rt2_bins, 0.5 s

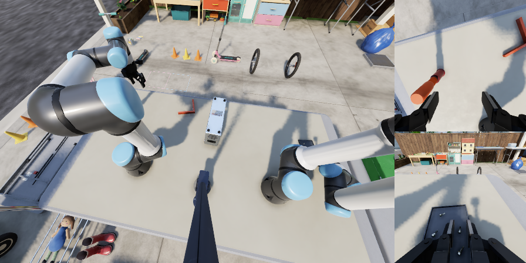R 345 -701 38, 88 2 -47, 2 -100 0, 22. L 505 506 260, 0 -1 -100, -26 -97 1, 75. Camera -95 12 846, 48 9 -87, 18 -98 0

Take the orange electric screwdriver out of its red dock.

0 128 128 128 128 128 128 189 123 201 126 128 128 128 30
